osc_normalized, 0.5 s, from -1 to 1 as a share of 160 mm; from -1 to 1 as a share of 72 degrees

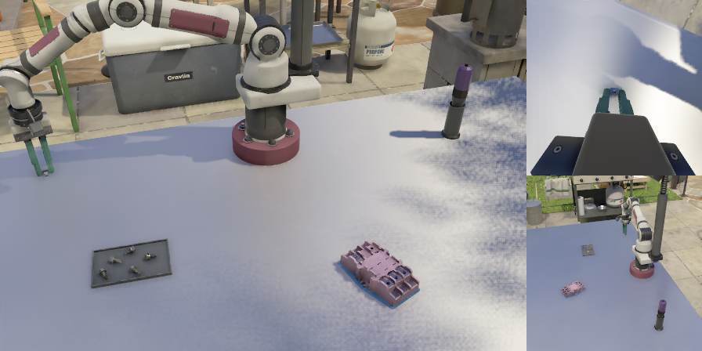R -38 -537 13, -1 0 -100, -23 97 0, 16. Camera 1089 -298 744, -78 21 -59, 27 96 -1

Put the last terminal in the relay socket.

[0.040, 0.032, 0.123, 0.006, -0.002, 0.010, 0.68]
